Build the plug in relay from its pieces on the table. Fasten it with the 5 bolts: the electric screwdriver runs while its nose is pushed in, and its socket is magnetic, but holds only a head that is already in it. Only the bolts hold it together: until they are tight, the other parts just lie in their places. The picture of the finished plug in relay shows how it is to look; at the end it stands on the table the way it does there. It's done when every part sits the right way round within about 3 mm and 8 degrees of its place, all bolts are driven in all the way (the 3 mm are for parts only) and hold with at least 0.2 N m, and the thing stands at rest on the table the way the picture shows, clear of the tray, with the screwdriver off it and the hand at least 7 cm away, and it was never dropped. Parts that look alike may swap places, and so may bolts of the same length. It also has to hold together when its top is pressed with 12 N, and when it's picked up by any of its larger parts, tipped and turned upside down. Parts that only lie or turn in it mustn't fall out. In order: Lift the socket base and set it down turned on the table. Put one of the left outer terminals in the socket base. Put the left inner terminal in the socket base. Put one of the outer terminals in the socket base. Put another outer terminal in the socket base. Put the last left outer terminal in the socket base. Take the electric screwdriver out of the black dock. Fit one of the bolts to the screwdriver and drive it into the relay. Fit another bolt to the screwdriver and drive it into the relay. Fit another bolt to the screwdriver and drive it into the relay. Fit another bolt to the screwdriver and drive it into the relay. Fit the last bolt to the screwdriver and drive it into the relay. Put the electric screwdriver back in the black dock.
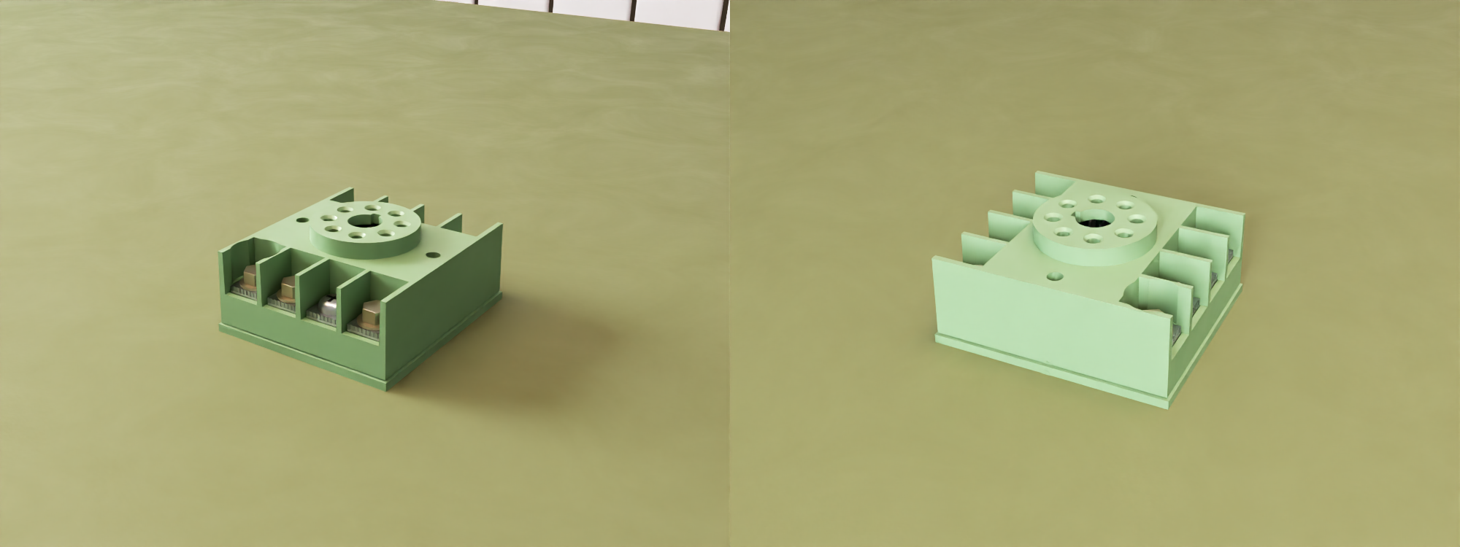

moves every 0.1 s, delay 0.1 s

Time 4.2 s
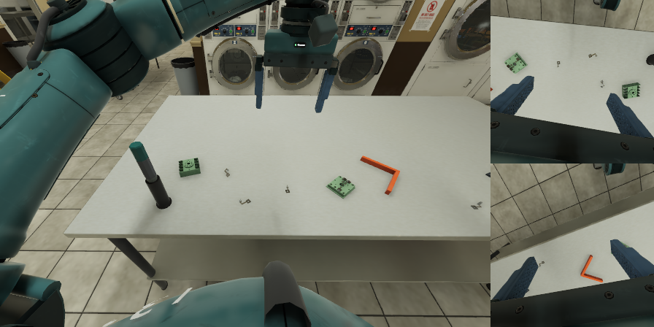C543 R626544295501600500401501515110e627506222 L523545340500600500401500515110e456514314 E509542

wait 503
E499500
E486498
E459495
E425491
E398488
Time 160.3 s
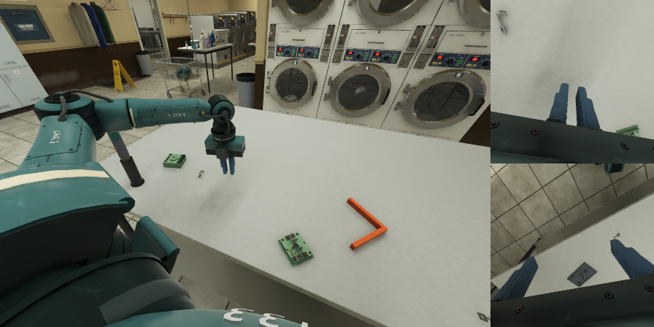C538 R642542221500600499423501563110e606505159 L487602367505600500599495487013e417540333 E539538

L489500510499468500500
L489501511499468499500
L488502511498468499500
L487502511498468500500
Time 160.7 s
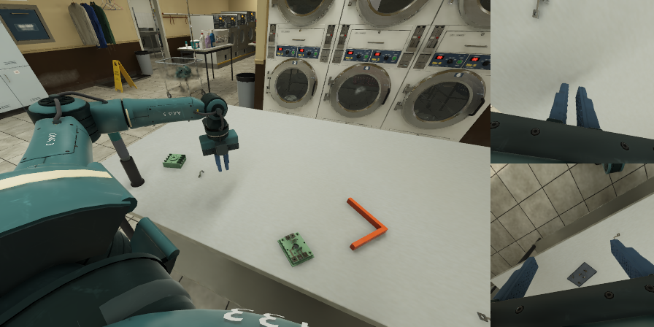C538 R642542221500600499423501563110e606505159 L482602371505600501595495530013e415541332 E539538

L487502511499468500500e497497498
L487502512499468499500
L486503513498469499500
L485504514498469500500
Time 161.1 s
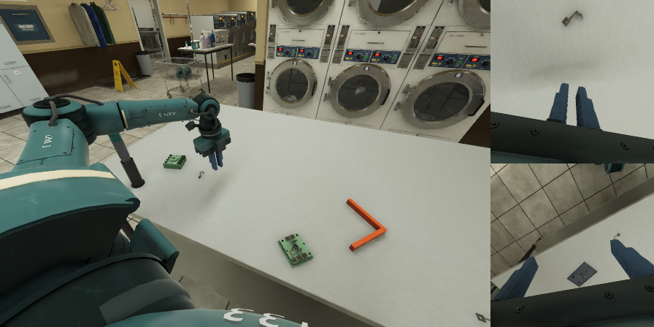C538 R643543221501600499423501563110e606506158 L476605377506600502565495576013e414542331 E539538

L486503515498469500500
L485503515499470499500
L484505516499471499500
L481508518498471500500
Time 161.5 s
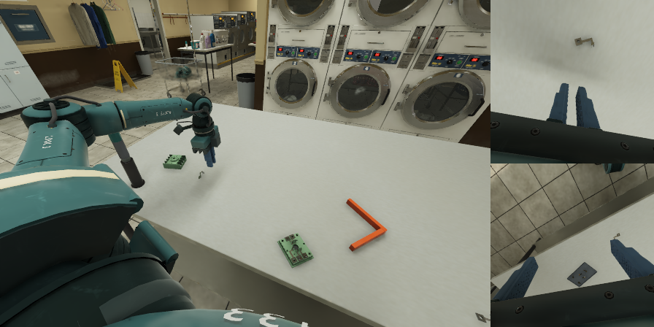C538 R642543221500600499423501563110e606506158 L469606383506600502524497597013e413542330 E539538

L480511519498475500500
L481515518499480500500
L486518513500488500500
L492519508500494500500
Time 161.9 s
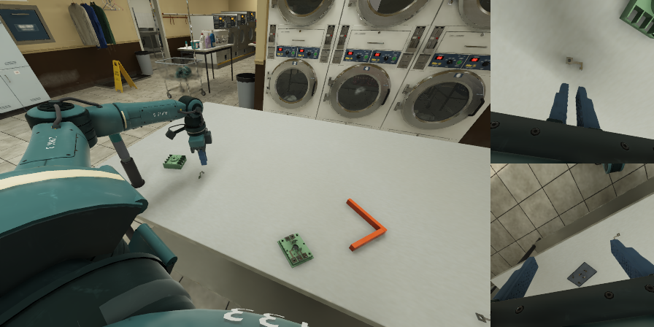C538 R642543221500600499423501563110e606506158 L461611391506600501485500599013e414543331 E539538

L497516503
L500512501
L501506500
hold
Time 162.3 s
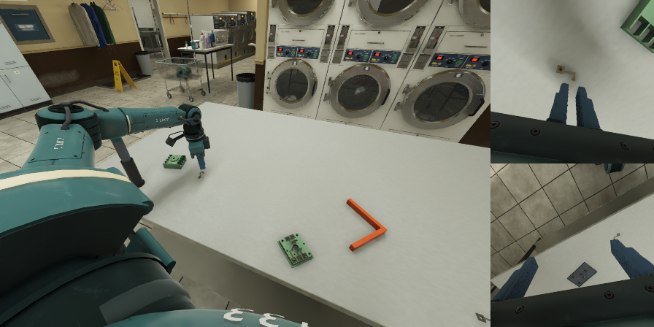C538 R642543221501600499423501563110e606506158 L458618393506600501480500598013e416545332 E539538

hold
hold
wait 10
L500504500
L501509500
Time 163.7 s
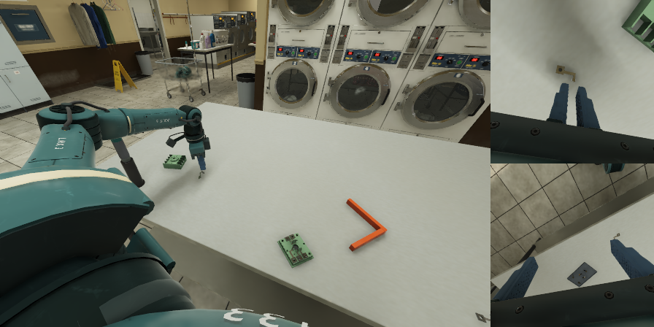C538 R642543221500600499423501563110e606506158 L459618393506600502480500598013e416545332 E539538

L501512500
L500511500
L499509500
L500507500
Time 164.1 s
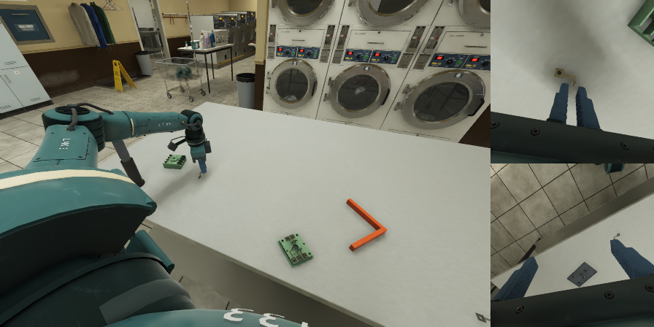C538 R642543221500600499423501563110e606506158 L459623393506600502480500598013e417546333 E539538

L501505500
L500504500
hold
L500502500
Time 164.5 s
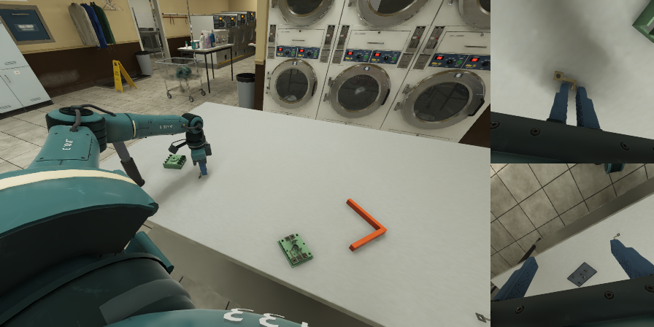C538 R642543221500600499423501563110e606506158 L459625393506600502480500598013e417546333 E539538

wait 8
L500501500
hold
L500501500
hold
L500501500
hold
hold
hold
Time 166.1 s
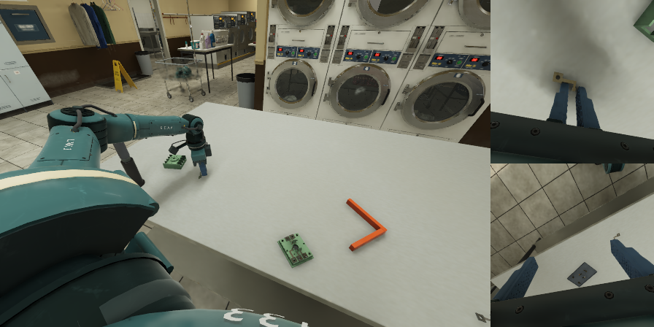C538 R642543221500600499423501563110e606506158 L459626393506600502480500598013e418547333 E539538

hold
hold
L500501500500500499497
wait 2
L500501500500500500497
hold
